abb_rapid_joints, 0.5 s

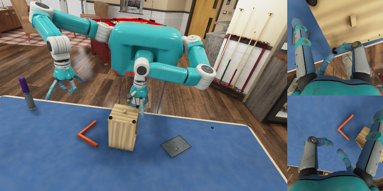R joints 96 76 -94 107 104 -76 -17, 445 -321 269, 0 0 -100, 42 91 0, 17, tips 0 -15 111, 96 0 109, 0 15 111, -96 0 109. L joints 78 21 -65 94 -101 97 17, 406 6 206, 0 0 -100, 38 -93 0, 11, tips 0 13 110, 89 0 115, 0 -12 111, -88 0 115. Torso joints 476. Base. Camera 1038 39 695, -83 -1 -55, -9 99 11
T_ROB_R: MoveAbsJ [96.1,75.5,-94.3,107.2,104.1,-76.5,-17.5], vmax, fine, tool0;
T_ROB_R: g_MoveTo 16.9;
T_ROB_R: Set_thumb [0.0,-14.8,111.0];
T_ROB_R: Set_index [95.9,0.0,108.6];
T_ROB_R: Set_middle [0.0,15.5,111.1];
T_ROB_R: Set_ring [-95.8,0.0,108.6];
T_ROB_L: MoveAbsJ [77.6,21.1,-65.0,93.8,-101.3,97.1,17.0], vmax, fine, tool0;
T_ROB_L: g_MoveTo 10.8;
T_ROB_L: Set_thumb [0.0,12.6,110.5];
T_ROB_L: Set_index [88.7,0.0,114.8];
T_ROB_L: Set_middle [0.0,-11.6,110.7];
T_ROB_L: Set_ring [-88.4,0.0,114.8];
Set_torso [476.1];
Set_base [0.0,0.0,0.0];

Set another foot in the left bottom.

T_ROB_R: g_MoveTo 17.0;
T_ROB_R: Set_thumb [0.0,-14.9,111.1];
T_ROB_R: Set_index [95.7,0.0,108.7];
T_ROB_R: Set_middle [0.0,15.6,111.1];
T_ROB_R: Set_ring [-95.7,0.0,108.8];
T_ROB_L: MoveAbsJ [77.2,21.2,-65.2,94.1,-101.6,96.8,17.0], vmax, fine, tool0;
T_ROB_L: g_MoveTo 8.0;
T_ROB_L: Set_thumb [0.0,11.9,110.4];
T_ROB_L: Set_index [91.7,0.0,112.3];
T_ROB_L: Set_middle [0.0,-9.7,109.7];
T_ROB_L: Set_ring [-88.2,0.0,114.5];
